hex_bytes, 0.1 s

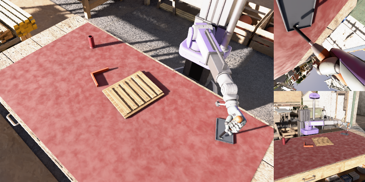R 447 931 495, -59 6 -81, 76 38 -53, 0, tips 36 65 102, 19 31 73, 6 29 74, -8 26 68, -20 28 67. Base. Camera 1092, 0 77 63, 100 0 0

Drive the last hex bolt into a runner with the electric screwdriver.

803808806800800800FFF8008008008008008007F17FB7F4800800800800800800800800800
